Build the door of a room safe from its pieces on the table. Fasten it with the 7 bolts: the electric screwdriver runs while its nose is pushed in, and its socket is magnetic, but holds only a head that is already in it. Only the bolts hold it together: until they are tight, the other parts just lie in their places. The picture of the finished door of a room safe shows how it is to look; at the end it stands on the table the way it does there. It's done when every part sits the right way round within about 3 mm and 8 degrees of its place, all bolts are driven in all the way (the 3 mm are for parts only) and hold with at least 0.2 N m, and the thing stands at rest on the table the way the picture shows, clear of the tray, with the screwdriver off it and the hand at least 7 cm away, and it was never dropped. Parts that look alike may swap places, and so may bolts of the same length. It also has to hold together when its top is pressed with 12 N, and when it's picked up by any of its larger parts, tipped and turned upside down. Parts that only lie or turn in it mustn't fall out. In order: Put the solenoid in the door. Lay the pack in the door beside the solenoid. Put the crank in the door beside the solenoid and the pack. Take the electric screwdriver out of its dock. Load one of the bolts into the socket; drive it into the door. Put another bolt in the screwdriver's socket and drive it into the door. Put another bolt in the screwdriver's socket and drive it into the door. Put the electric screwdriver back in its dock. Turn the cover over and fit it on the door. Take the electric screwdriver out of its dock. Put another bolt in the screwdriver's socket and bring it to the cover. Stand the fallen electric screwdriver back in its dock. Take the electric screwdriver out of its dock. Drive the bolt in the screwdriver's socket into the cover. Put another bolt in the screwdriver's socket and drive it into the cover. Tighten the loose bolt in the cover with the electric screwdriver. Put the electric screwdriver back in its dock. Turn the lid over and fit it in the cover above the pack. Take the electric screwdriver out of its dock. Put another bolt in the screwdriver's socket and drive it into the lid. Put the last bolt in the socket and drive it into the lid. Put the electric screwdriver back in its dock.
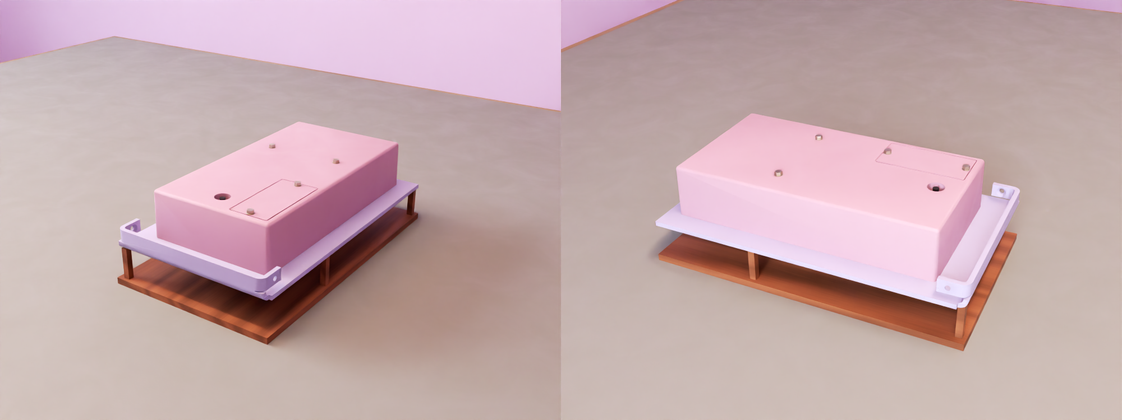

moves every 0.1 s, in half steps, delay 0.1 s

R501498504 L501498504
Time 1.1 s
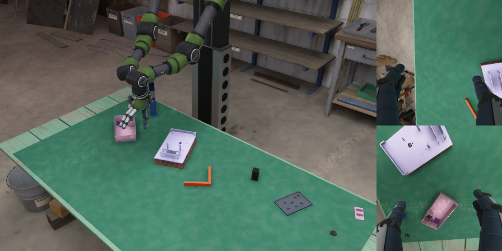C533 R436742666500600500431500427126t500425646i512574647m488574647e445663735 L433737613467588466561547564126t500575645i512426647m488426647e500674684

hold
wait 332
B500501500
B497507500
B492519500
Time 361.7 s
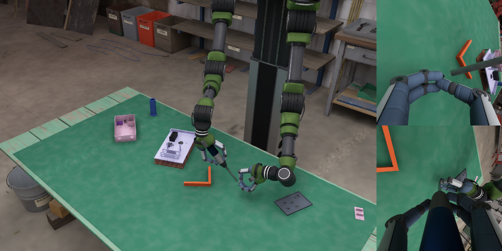C533 R532758571559578480581442509026t500478644i512522646m488521646e533693668 L556791565435574519452441565000t500503628i512497630m488496630e617708611

L499498504
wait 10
L508490501500500498500
L521482498499500496500
L540478491498500489500
L559482488495498483500
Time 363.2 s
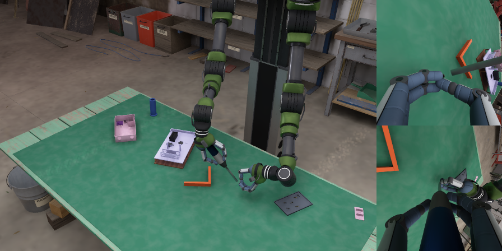C533 R532758571559578480581442509026t500478644i512522646m488521646e533693668 L559789564437575519451442565000t500503628i512497630m488496630e618710613

L574490485494496477500
L584496484493496472500
L586500483493496470500
L586504483493496470500
L586506483493496470500
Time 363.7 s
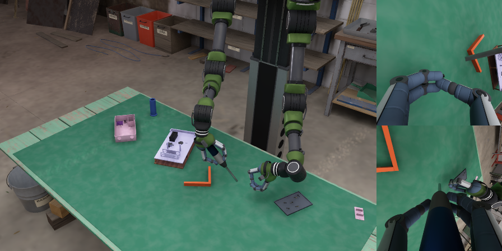C533 R532758571559578480581442509026t500478644i512522646m488521646e533693668 L573789561449584515441453566000t500503628i512497630m488496630e623713619

L588508485493496468500
L588508483493496468500
L588508483493496468500
L589508481493496470500
L587512481493496470500
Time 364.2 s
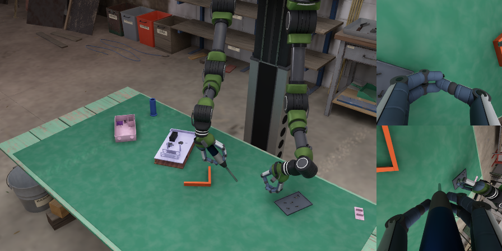C533 R532758571559578480581442509026t500478644i512522646m488521646e533693668 L590791557466594510431468565000t500503628i512497630m488496630e626714621

L587514481493496468500
L586514483493496468500
L586514483493496468500
L586514483493496470500
L584516482493496470500
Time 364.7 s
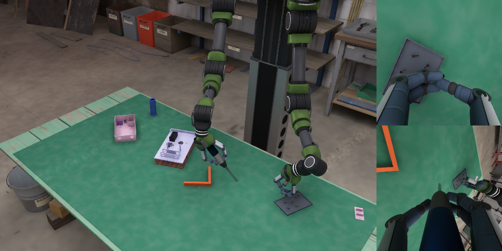C533 R532758571559578480581442509026t500478644i512522646m488521646e533693668 L608794553486599505425486564000t500503628i512497630m488496630e628714621

L584520484493496468500
L578522485493496470500
L571526486493496472500
L557528488494496477500
L540534493495498481500
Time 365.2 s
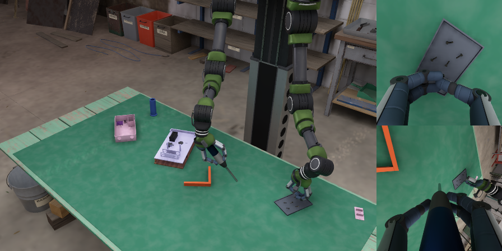C533 R532758571559578480581442509026t500478644i512522646m488521646e533693668 L624799549505600501422503562000t500503628i512497630m488496630e630713619

L523532496496498487500
L512528500
L506518503
hold
hold
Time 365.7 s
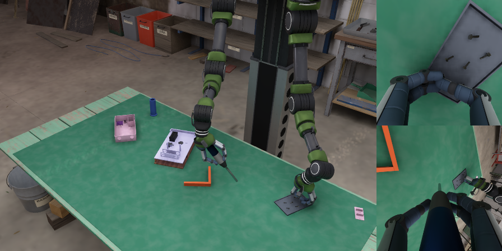C533 R532758571559578480581442509026t500478644i512522646m488521646e533693668 L628805548512599499422510561000t500503628i512497630m488496630e630712617

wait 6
L500498502
Lt500499499i500501499m500502499
Lt500505501i500496500m500497500
Lt500510502i500491501m500492501
Lt500510502i500491501m500492501
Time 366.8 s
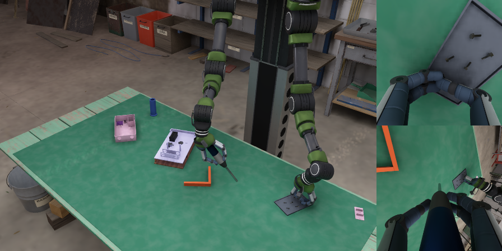C533 R532758571559578480581442509026t500478644i512522646m488521646e533693668 L628805548512599499422510561000t500505628i512495630m488495630e630712616

Lm500494500
Lm500497500
Lt500503500
hold
Lt500502501
hold
L501488506
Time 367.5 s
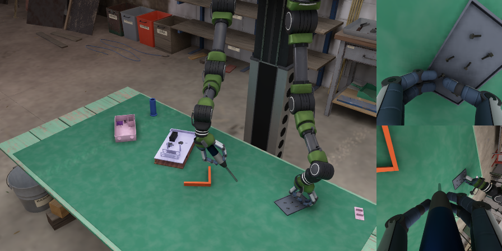C533 R532758571559578480581442509026t500478644i512522646m488521646e533693668 L628805548512599499422510561009t500514629i512488631m488488631e630712616

L502476511
L503460515
L505448517t500499500
L505448517
L503456515
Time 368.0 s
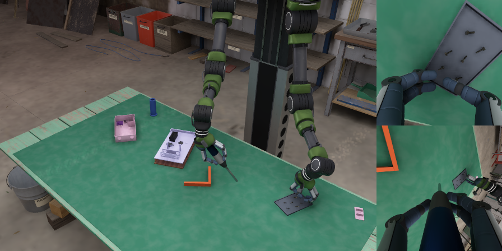C533 R532758571559578480581442509026t500478644i512522646m488521646e533693668 L629799550512599499422510561009t500514630i512488631m488488631e630715622

L502470511
hold
hold
hold
hold
hold
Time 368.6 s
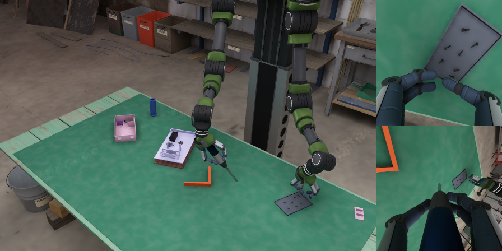C533 R532758571559578480581442509026t500478644i512522646m488521646e533693668 L629795551512599499422510561009t500514630i512488631m488488631e630715624

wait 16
Ri500484495
hold
hold
hold
L500498502500500498500
L498498502499500492500
L494498501500500488500
L493498503499502486500
L493498503498502487500
hold
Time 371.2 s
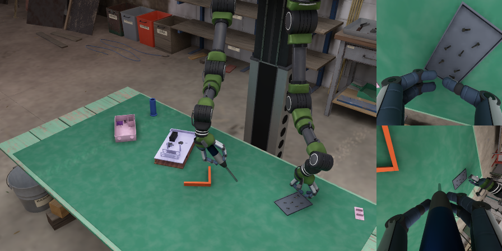C533 R532758571559578480581442509026t500478644i512522646m488521646e533693668 L628795551519598499423515562009t500514630i512488631m488488631e629715624

L499496504499500496500
L499496504
hold
hold
hold
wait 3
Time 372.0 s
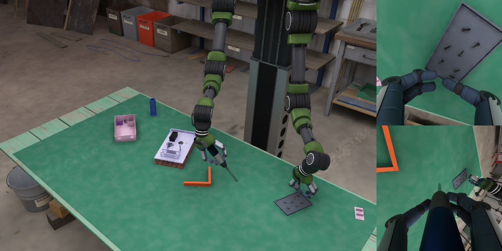C533 R532758571559578480581442509026t500478644i512522646m488521646e533693668 L628795551520598499423517562009t500514630i512488631m488488631e629716625

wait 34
Ri500484494
hold
hold
hold
hold
hold
hold
hold
hold
hold
hold
hold
hold
hold
hold
hold
hold
hold
hold
hold
hold
hold
hold
L500504500
L499516494500498500500
L500528488
L499538486500496500500
L500542488
L499542494
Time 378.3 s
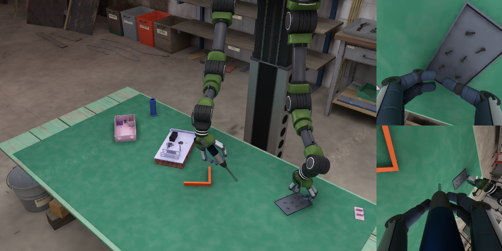C533 R532758571559578480581442509026t500478644i512522646m488521646e533693668 L628801549521598500422517561009t500514630i512488631m488488631e629714620

L500534498
L500526502
L500514502
L499508504
hold
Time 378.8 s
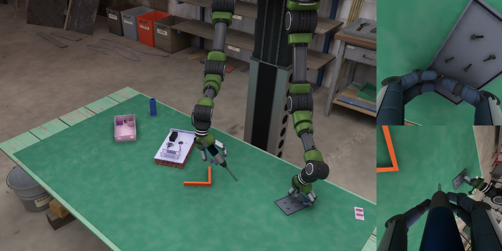C533 R532758571559578480581442509026t500478644i512522646m488521646e533693668 L628805548520598499422517560007t500512628i512488631m488488631e629712617

hold
Lt500503503
Lt500504503
hold
Lt500505504
hold
Lt500505504
Lt500506505
hold
hold
Lt500506505
Lt500507505
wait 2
Lt500508505
hold
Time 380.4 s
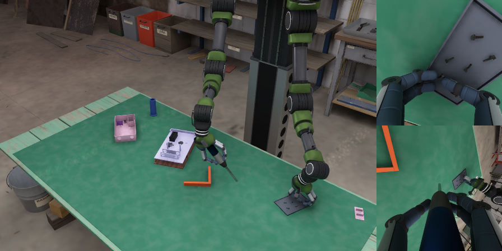C533 R532758571559578480581442509026t500478644i512522646m488521646e533693668 L628805548520598499422517560008t500513629i512488631m488488631e629712617

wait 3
Lt500508506
Lt500509506
hold
L499506504
L501504506t500502504i500504500m500503500
Lt500496501i500505500m500505500
L501504504500498498500t500495500i500505500m500505500
Lt500495500i500505500m500505500
L502502502t500499500i500501499m500501499
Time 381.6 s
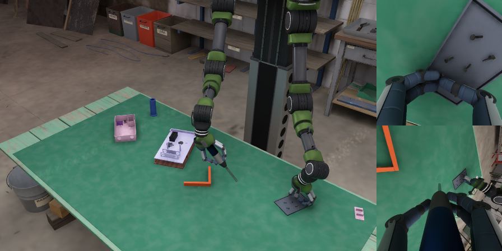C533 R532758571559578480581442509026t500478644i512522646m488521646e533693668 L628806548520598499422517560000t500507629i512493631m488493631e629712617

L501500504t500497498i500504498m500504498
Lt500493495i500507496m500507496
Lt500490494i500508496m500508496
Lt500492495i500507496
Lt500494497i500505498m500505498
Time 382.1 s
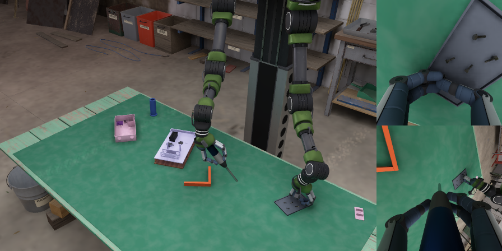C533 R532758571559578480581442509026t500478644i512522646m488521646e533693668 L628806548521598500422517560000t500503626i512497629m488497629e629712617

Li500506497
L501496504t500493496m500506497
hold
Rm500485495 L500494502
L500492502t500494496i500506497m500505497
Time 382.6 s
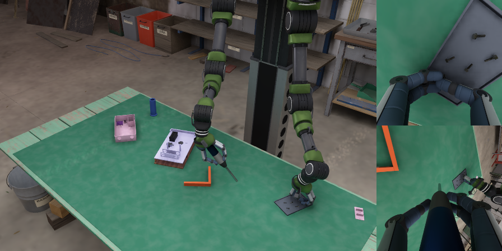C533 R532758571559578480581442509026t500478644i512522646m488521646e533693668 L628806548521598500422517560000t500503627i512497629m488497629e629712617

L500490502
L500490502
Lt500494497m500505498
hold
Lt500495497i500505498m500504498
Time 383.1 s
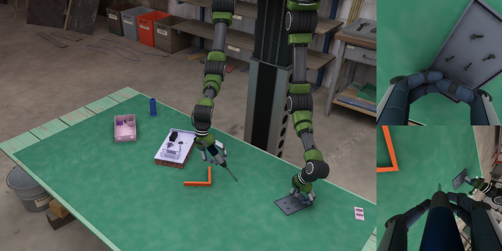C533 R532758571559578480581442509026t500478644i512522646m488521646e533693668 L628805548521598500422517560000t500503628i512497630m488497630e629713618

Lt500497498i500503498m500503498
Lt500497499i500503499m500503499
hold
Li500502499m500503499
Lt500499500i500500499m500501499
Lt500501500
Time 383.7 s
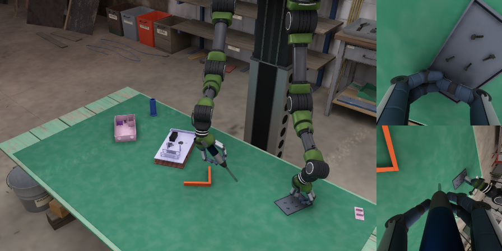C533 R532758571559578480581442509026t500478644i512522646m488521646e533693668 L628804548521598500422517560000t500503628i512497631m488497631e629713618

Lm500501499
Lt500498498i500502498m500503498
Lt500492495i500507496m500507496
Lt500495497i500505497m500505497
Lt500500501i500501500m500501500
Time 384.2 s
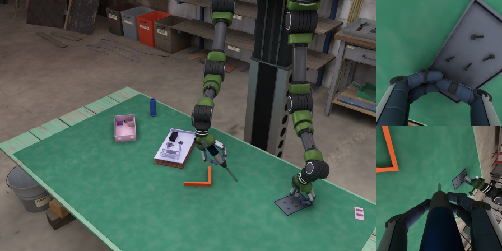C533 R532758571559578480581442509026t500478644i512522646m488521646e533693668 L628804548521598500422517560000t500503628i512497630m488497630e629713618

hold
hold
Li500500499m500501499
hold
Lt500496498i500504498m500504498
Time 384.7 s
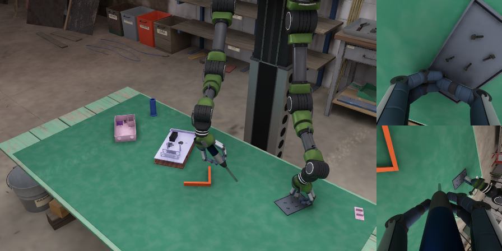C533 R532758571559578480581442509026t500478644i512522646m488521646e533693668 L628804548521598500422517560000t500504629i512496631m488496631e629713618

Lt500497498i500504498m500503498
hold
Lt500502501i500499500m500499500
Lt500501501
R502492500 L497486504500500502500i500500499m500501499
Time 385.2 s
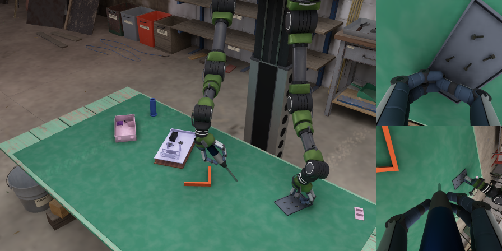C533 R532758571559578480581442509026t500478644i512522646m488521646e533693668 L628804548521598500422517560000t500504629i512497631m488496631e629713618

R507486495 L493472503499500506500
R515478486 L481460505500500514500t500499499
R522470478 L466454506500500522500
R527464472 L454456508501500529500t500495497i500505497m500505497
R530464471 L446458509503500531500t500497499i500504499m500504499
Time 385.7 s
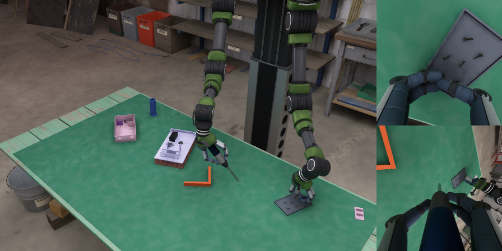C533 R534755568559578480581442509026t500478644i512522646m488521646e534690665 L625799548513599499421511560000t500504628i512496631m488496631e629714621

R530464469 L442460508502498533500m500503499
R530464467 L439462510502498535500t500501501i500500499m500500499
R531466465 L439464510500498535500t500502501i500499500m500499500
R534468467 L439466512500498535500
R534474469 L439466510500498535500t500496498i500504498m500504498
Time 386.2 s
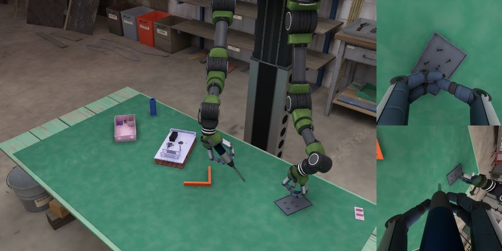C533 R540749561559578480581442509026t500478644i512522646m488521646e536682658 L613792549491600500420493559000t500504629i512496631m488496631e629715623

R531480475498500502500 L437466509502498535500t500499499i500501499m500502499
R524490482 L437466509502500535500t500496498i500504498m500504498
R518498491 L437466509502500533500t500501501i500499500m500500499
R511502498 L435468509500498533500
L433470509500498535500
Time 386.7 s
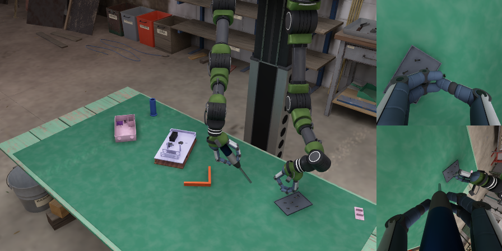C533 R545747556558579480581442509026t500478644i512522646m488521646e538676654 L600785551469595501423474558000t500504629i512497631m488496631e629715624

L433472510500498535500t500497498i500504498m500504498
L435474511502498535500t500500499i500501499m500502500
L437474511502498535500t500496497i500505497m500505498
L437476509502498535500t500501500i500500499m500501499
L439478510500498533500
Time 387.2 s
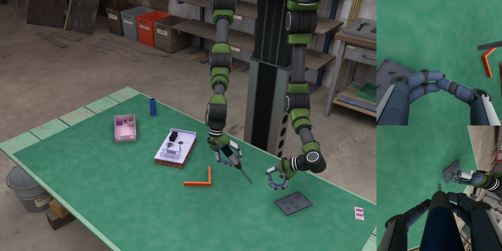C533 R546748556558579479581442509026t500478644i512522646m488521646e538676654 L585780552446584501431455557000t500504628i512497631m488497630e628716625

L442480508501500531500
R499494506 L448486507499500526500t500497499i500504499m500503499
L454492506500500522500t500496499
L464502506
L473506503t500501501i500499500m500499500
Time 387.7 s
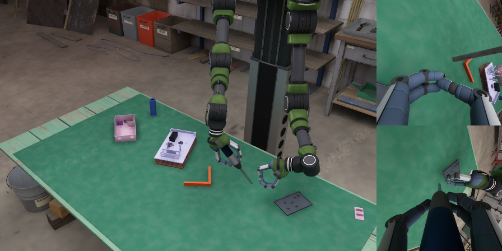C533 R546748556558579479581442509026t500478644i512522646m488521646e538677654 L575778553433574502439444556000t500504629i512497631m488497631e626715623

L483508503499500504500
hold
Lt500496497i500504497m500505497
Lt500500499i500500499m500501499
Lt500496498i500504498m500505498
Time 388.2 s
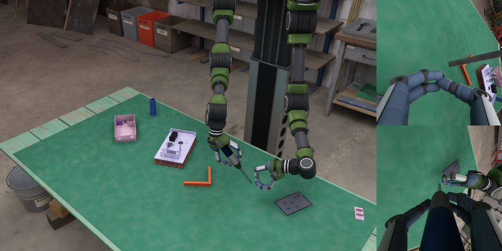C533 R546748556558579479581442509026t500478644i512522646m488521646e538677654 L573779553432573502440443556000t500503628i512497631m488496630e626715622

Lt500501500i500500499m500501499
hold
hold
Lt500496499i500504499m500503499
hold
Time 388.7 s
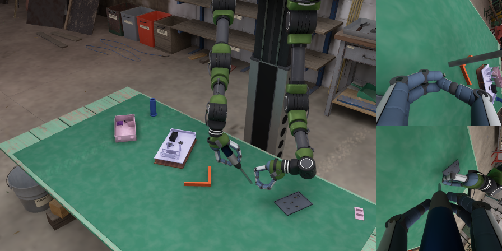C533 R546748556558579479581442509026t500478644i512522646m488521646e538677654 L573779553432573501440443556000t500504628i512497630m488496630e626715622

hold
Lt500502501i500499500m500499500
hold
hold
Lt500500499i500500499m500501499
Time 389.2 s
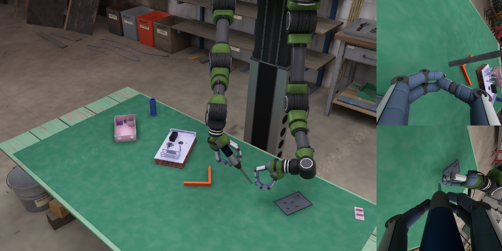C533 R546748556558579479581442509026t500478644i512522646m488521646e538677654 L573779553432573501440443556000t500505629i512496631m488496631e626715622

Lt500499499
Lt500498499i500502499m500502499
Lt500497498i500502498m500503498
Lt500498499
Lt500495498i500505498m500505498
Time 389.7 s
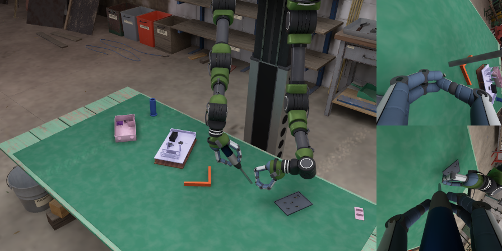C533 R546748556558579479581442509026t500478644i512522646m488521646e538677654 L573779553432573501440443556000t500504628i512497631m488496630e626715622

Lt500499500i500501499m500502499
Lm500501499
Lt500501501i500499500m500499500
Lt500501500i500500499m500501499
Lt500495497i500506497m500506497
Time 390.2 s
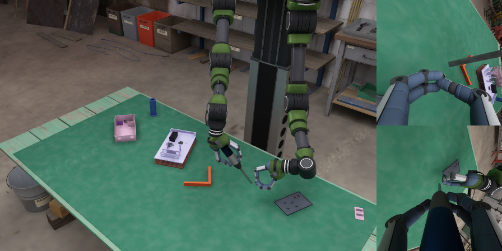C533 R546748556558579479581442509026t500478644i512522646m488521646e538677654 L573779553432573501440443556000t500504629i512496631m488496631e626715622

Lt500496498i500505498m500505498
Lt500497499m500504499
Lt500501501i500499500m500499500
Lt500502501
hold
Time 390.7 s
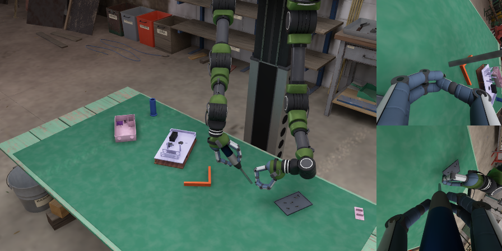C533 R546748556558579479581442509026t500478644i512522646m488521646e538677654 L573779553432573501440443556000t500504629i512496631m488496631e626715622

Lt500496498i500505498m500505498
Lt500499499i500501499m500502499
Lt500496498i500504498m500504498
Lt500501501i500499500m500499500
hold
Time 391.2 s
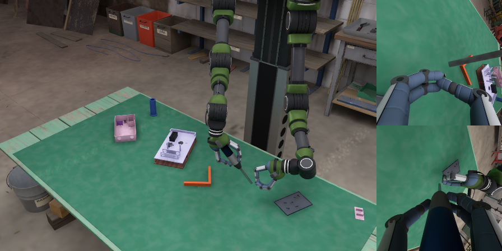C533 R546748556558579479581442509026t500478644i512522646m488521646e538677654 L573779553432573501440443556000t500504629i512497631m488496631e626715622

hold
Lt500496498i500504498m500504498
Lt500500499i500500499m500501499
Lt500497498i500504498m500504498
Lt500501501i500499500m500500499
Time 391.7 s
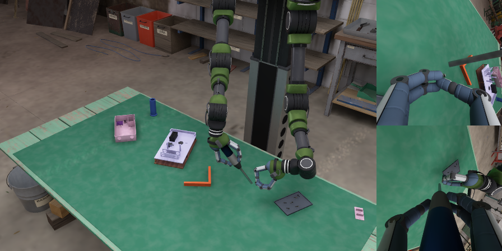C533 R546748556558579479581442509026t500478644i512522646m488521646e538677654 L573779553432573501440443556000t500504629i512497631m488496631e626715622

Lt500501500i500500499
hold
Lt500496498i500504498m500504498
Lt500498499i500502499m500502499
Lt500497499i500504499m500504499
